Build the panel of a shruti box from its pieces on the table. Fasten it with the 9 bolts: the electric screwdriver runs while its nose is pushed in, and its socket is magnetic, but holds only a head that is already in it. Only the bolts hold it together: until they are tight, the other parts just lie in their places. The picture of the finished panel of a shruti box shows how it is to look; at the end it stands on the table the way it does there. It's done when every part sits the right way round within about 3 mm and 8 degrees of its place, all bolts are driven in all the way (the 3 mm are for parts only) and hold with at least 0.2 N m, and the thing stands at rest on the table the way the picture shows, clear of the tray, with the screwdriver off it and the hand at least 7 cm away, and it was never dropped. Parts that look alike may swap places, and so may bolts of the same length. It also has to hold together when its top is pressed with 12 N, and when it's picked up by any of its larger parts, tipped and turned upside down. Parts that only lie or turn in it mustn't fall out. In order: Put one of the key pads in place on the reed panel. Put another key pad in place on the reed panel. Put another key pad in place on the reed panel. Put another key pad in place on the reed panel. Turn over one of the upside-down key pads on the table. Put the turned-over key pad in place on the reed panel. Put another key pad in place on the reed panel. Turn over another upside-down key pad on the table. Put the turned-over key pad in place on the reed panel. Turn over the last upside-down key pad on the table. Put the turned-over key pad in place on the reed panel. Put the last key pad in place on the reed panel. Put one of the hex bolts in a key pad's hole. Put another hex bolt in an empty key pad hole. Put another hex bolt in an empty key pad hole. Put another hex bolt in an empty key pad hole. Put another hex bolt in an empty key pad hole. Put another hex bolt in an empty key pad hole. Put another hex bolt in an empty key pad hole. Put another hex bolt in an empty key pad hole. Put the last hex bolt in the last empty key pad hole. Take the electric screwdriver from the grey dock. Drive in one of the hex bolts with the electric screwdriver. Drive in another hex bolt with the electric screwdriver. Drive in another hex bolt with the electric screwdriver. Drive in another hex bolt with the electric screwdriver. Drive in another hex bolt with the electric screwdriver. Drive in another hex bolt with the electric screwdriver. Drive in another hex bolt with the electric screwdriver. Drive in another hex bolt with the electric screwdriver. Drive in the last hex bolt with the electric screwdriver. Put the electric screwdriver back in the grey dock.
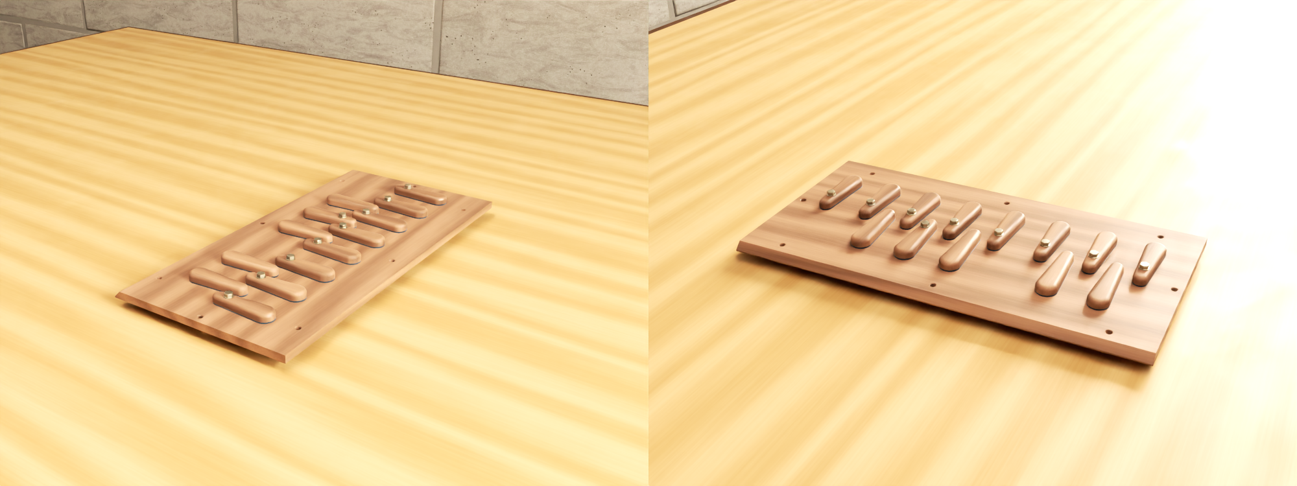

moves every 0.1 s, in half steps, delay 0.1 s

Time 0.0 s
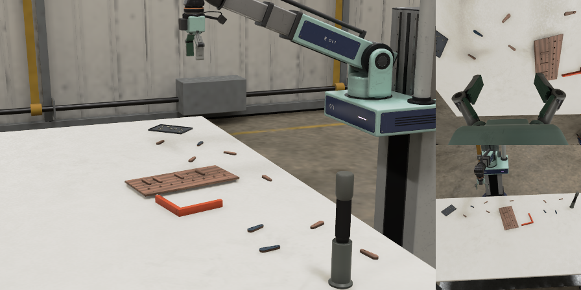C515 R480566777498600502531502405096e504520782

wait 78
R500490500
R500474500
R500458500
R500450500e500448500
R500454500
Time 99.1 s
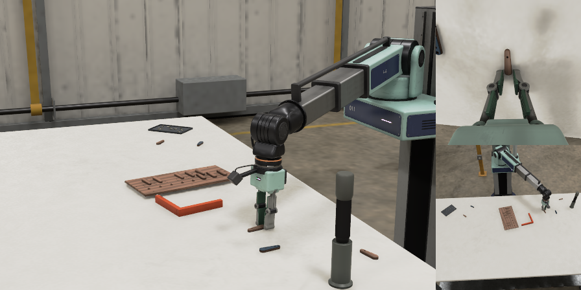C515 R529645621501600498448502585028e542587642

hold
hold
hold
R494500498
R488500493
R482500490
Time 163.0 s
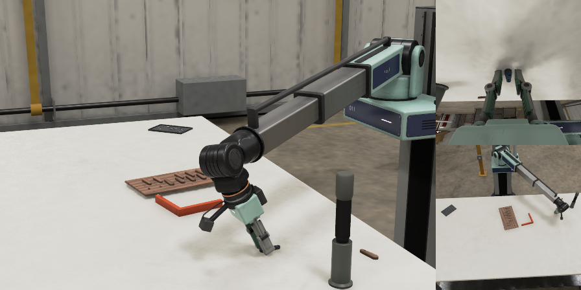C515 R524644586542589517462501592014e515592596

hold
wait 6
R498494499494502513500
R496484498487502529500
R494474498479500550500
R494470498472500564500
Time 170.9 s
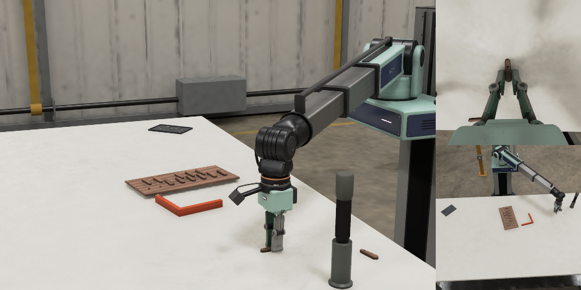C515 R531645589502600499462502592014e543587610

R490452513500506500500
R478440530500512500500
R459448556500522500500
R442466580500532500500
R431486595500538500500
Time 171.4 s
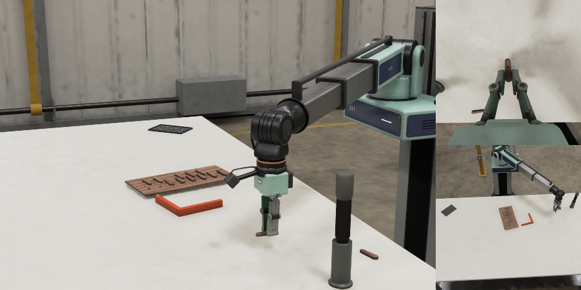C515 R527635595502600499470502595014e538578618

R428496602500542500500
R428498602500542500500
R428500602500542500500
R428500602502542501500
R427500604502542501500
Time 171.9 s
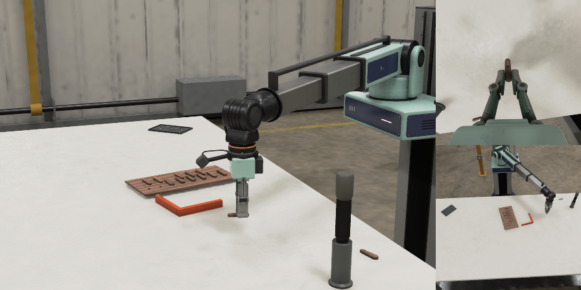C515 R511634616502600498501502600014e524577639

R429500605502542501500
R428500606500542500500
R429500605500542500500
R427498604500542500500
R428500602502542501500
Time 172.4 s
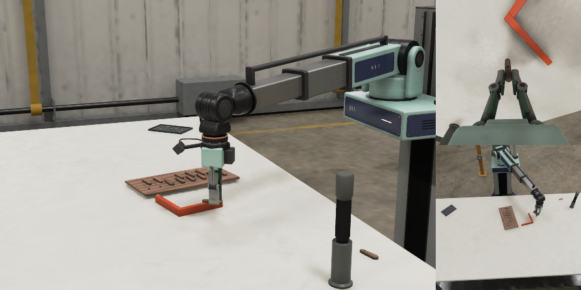C515 R495634639501600498532502595014e511577659

R428500602502542501500
R428502602500542500500
R428502602500542500500
R428500602500540500500
R427498604502540501500
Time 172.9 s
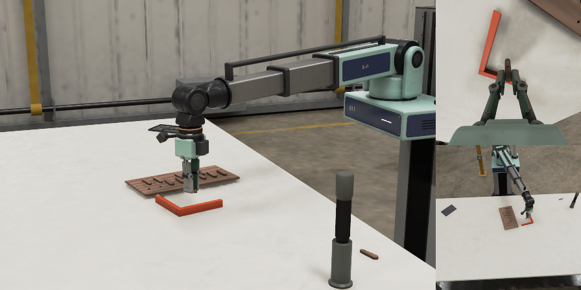C515 R479634661500600497560502580014e497577679

R427498604502542501500
R429500605502542501500
R431502601500540500500
R436504594500538500500
R450514570500530500500
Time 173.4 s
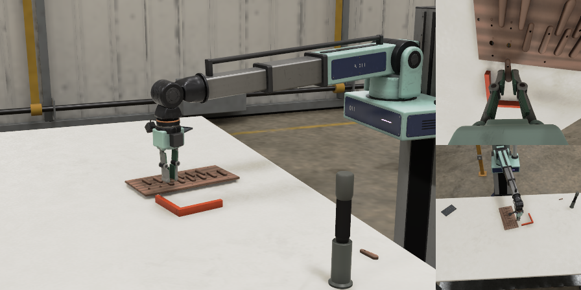C515 R463634683500600498582502558014e484577698

R468528545502518501500
R482530521502508501500
R492526508
hold
hold
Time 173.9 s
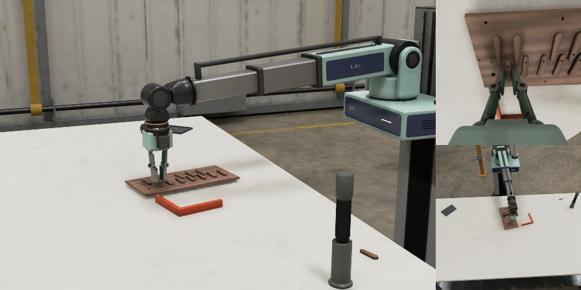C515 R457639691499600498588502548014e480582703

hold
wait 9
R500504500
R500508500
R502512501
R502512501
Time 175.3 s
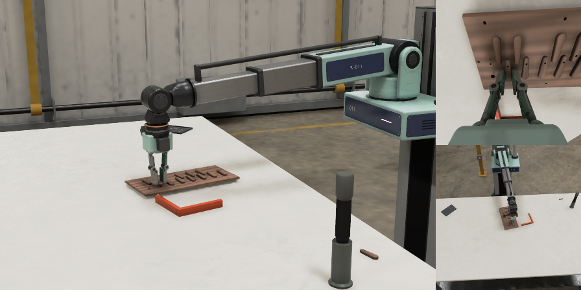C515 R457640691499600498588502548014e480583703

R500512500
R500508500
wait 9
R500504500500500500515
R500504500500500500509
hold
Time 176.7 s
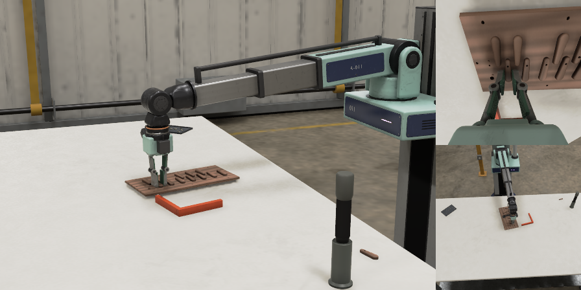C515 R457642691499600498588502548014e480584703

hold
hold
hold
hold
hold
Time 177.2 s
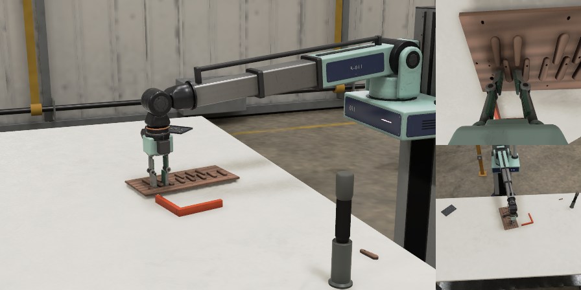C515 R457642691499600498588502548023e480584703

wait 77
R500500500
R500500500500500500497
hold
R500500500500500500493
hold
hold
hold
hold
hold
hold
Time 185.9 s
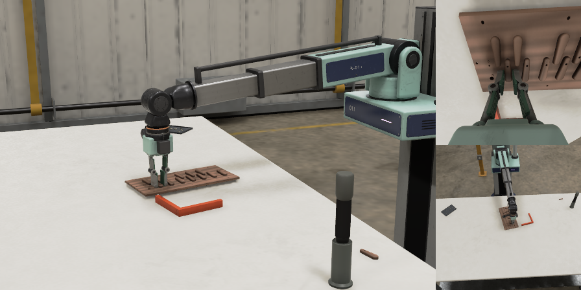C515 R457642691499600498588502548016e480584703

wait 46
R500500500500500500507
hold
hold
hold
hold
hold
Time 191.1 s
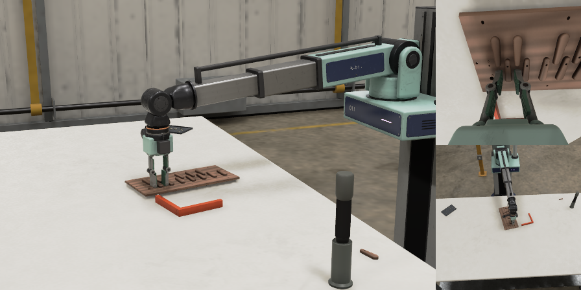C515 R457642691499600498588502548023e480584703

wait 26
R500490500
R500474500500500500507
R511454489
R528438475
R553444453
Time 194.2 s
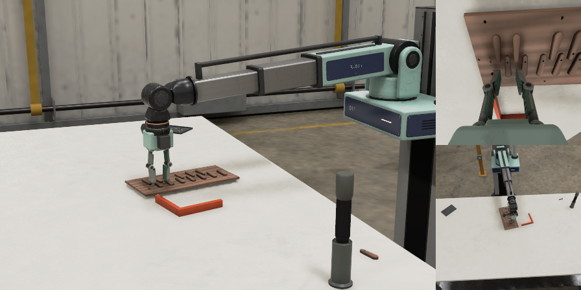C515 R459635690499600498588502548030e482578702

R575466432
R589486419
R599498412
R601502411
R600504408
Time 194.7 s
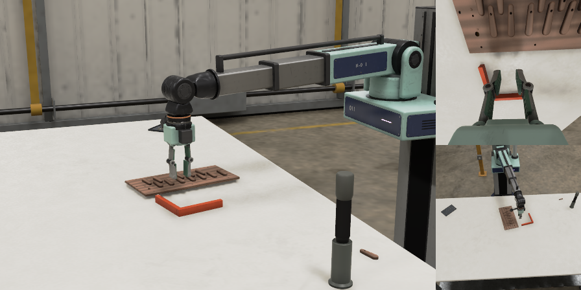C515 R478631673499600498588502548030e499574687

R600504408500498500500
R598504409
R599504410
R599506412
R599506410
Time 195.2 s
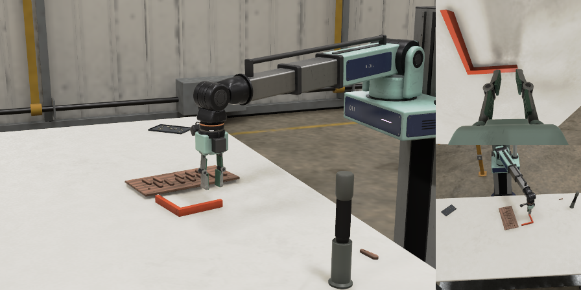C515 R499632653498600498587502549030e519575670

R599504412
R599502412498498499500
R599502412
R599502412
R597502411
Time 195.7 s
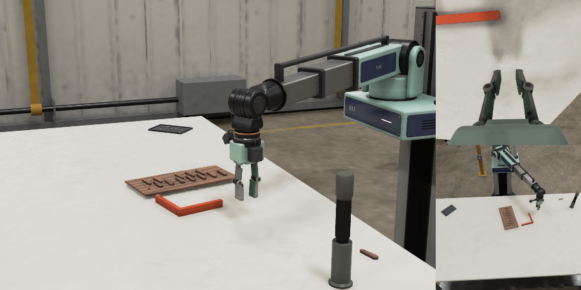C515 R521633634498600498587502550030e537576654

R597502411
R599504412
R599504412
R599502412501498498500
R599502412
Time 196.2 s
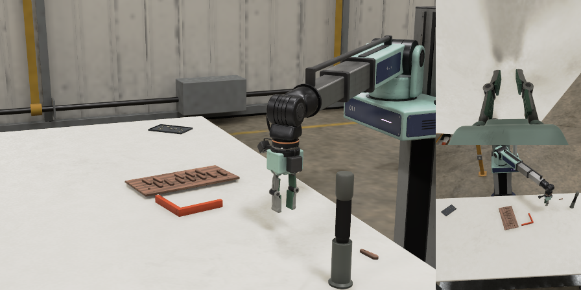C515 R542633614498600498587502550030e556576637

R599502410
R601504411
R601502411498498499500
R601502411
R599502410
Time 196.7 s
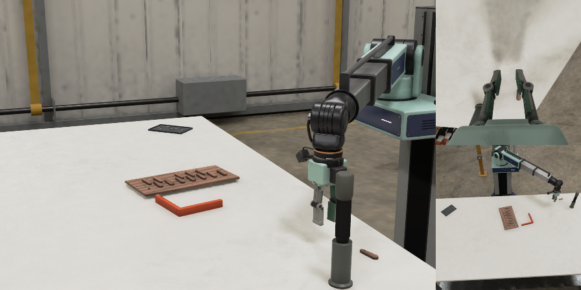C515 R564634595499600498586502551030e574577619

R597504411
R593504414
R578512429
R557526448
R532534470
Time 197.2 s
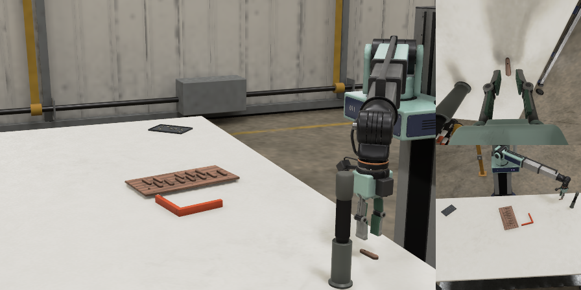C515 R583636578499600498586502551030e590579603

R512530488
R503518497
R500508500
hold
hold
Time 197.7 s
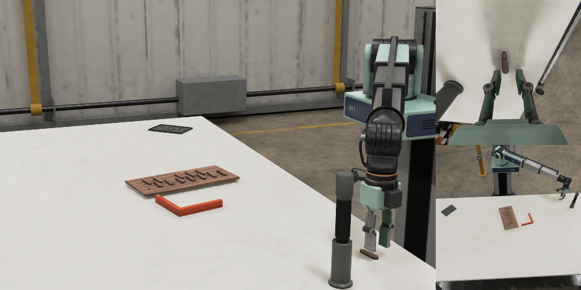C515 R584640576499600498586502551030e591582601

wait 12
R500502500
R495508502500498500500
R489516504
R485522504
R488524503
R493522501
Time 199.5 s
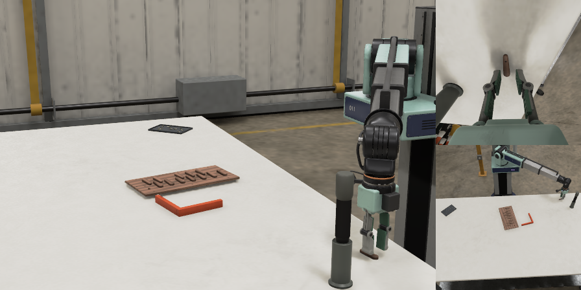C515 R583643577499600498586502552030e589585602

R497516501
hold
hold
R500500500500500500470
hold
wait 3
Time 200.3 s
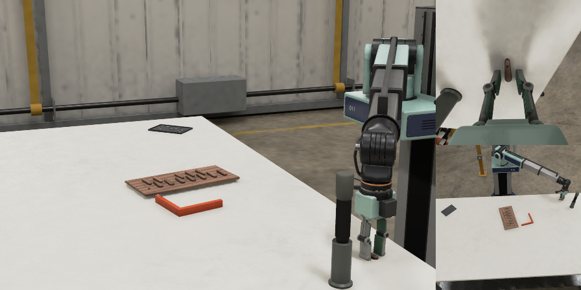C515 R582645577499600498585502552030e589587602

hold
hold
hold
hold
hold
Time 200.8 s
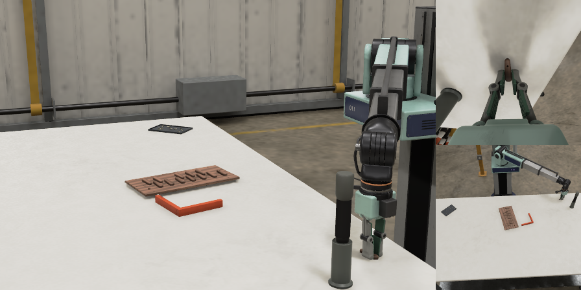C515 R582645577499600498585502552014e589587602

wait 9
R500496500
R500482500
R494464504
R480446517
R459440535
R435452555
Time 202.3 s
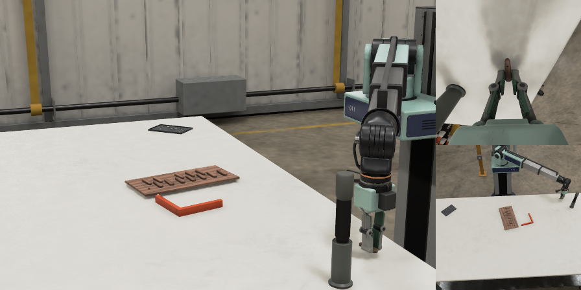C515 R580639578499600498585502552014e586580604

R415474570
R403492580
R398498585
R398500585500502500500
R398500585
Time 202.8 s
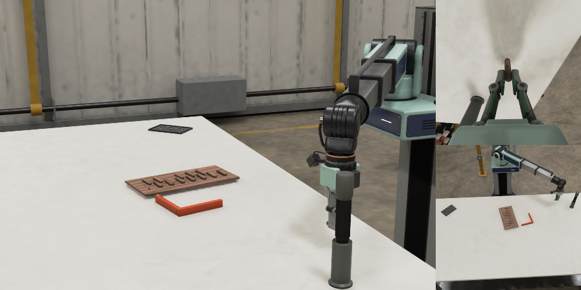C515 R561634594499600497586502552014e569577620

R397500584
R396498586501502503500
R396500586
R396500586
R398500587
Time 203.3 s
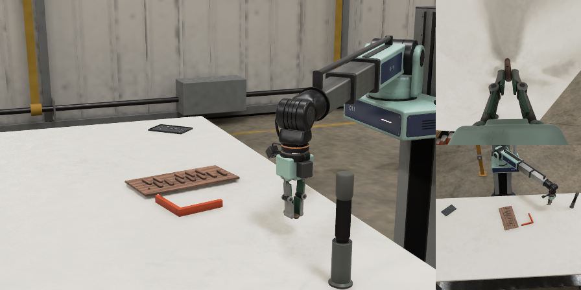C515 R539634613499600497586502551014e550577637

R398498585
R398498585500502500500
R397498584
R396500586
R396500586502502501500
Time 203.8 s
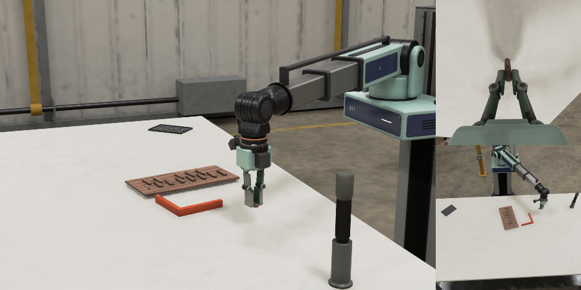C515 R516633631499600497587502550014e530577654

R398500587
R398500587
R398500587
R397500584
R397500584500502500500
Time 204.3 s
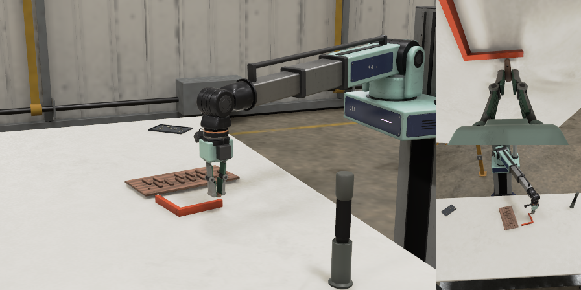C515 R494634650499600498587502549014e510577669

R397500584
R398500587
R398502587
R398502587
R398500585501502503500
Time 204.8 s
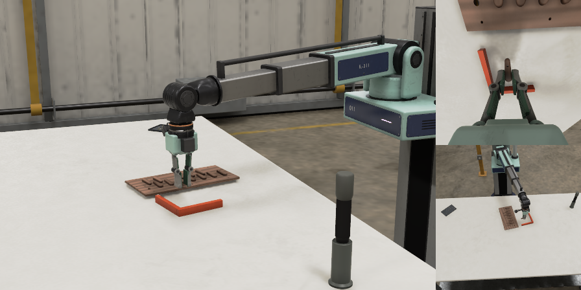C515 R471634669500600498587501548014e490577685

R401500584
R408502578
R431518560500502500500
R455530539
R477532518
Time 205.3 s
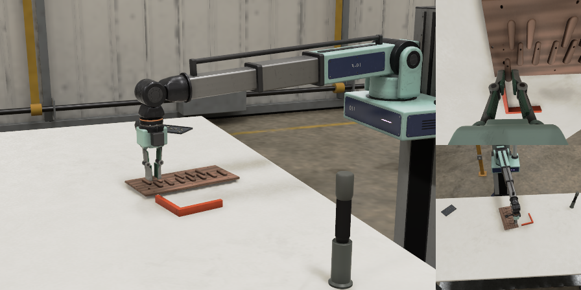C515 R452635685499600498588502547014e474579698

R491524507
R497514501
hold
hold
hold
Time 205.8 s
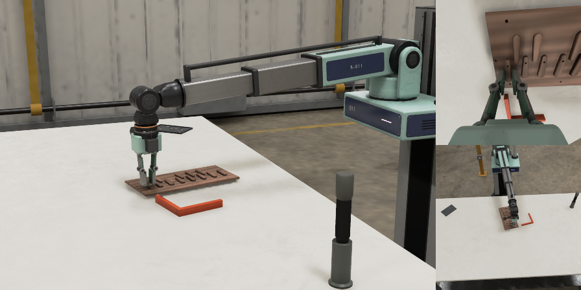C515 R450639687499600498588502547014e473582699

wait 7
R500502500
R500506500
R500510500
R500512500
R500512500
R500510500
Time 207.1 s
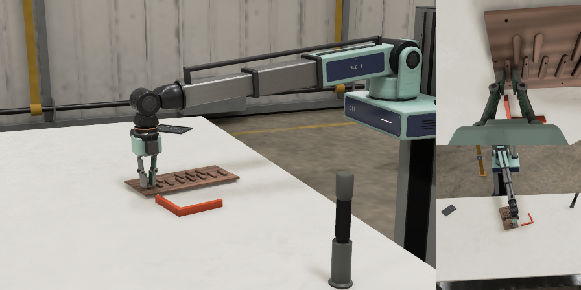C515 R450641687499600498588502547014e473584699

hold
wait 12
R500504500500500500514
R500504500500500500509
hold
hold
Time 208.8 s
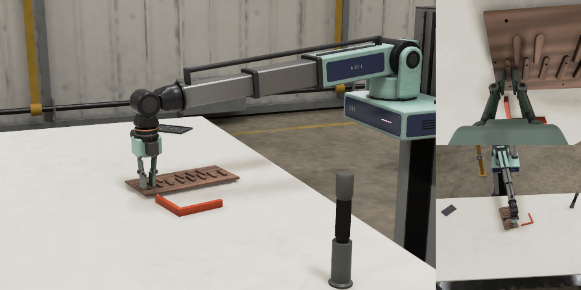C515 R450642687499600498588502547024e473584699

hold
hold
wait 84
R500500500500504500500
R500500500500510500496
R500498500500510500500
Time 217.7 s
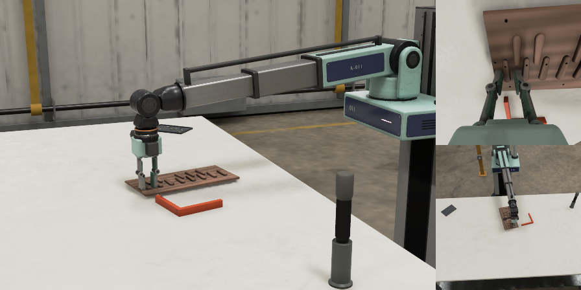C515 R450642687499600498589502546023e473584699

hold
hold
hold
R500500500500500500497
hold
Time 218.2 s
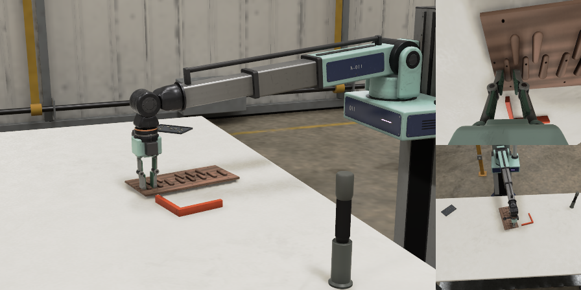C515 R450641687499600498590502543015e473584699

hold
hold
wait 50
R500500500500500500507
hold
hold
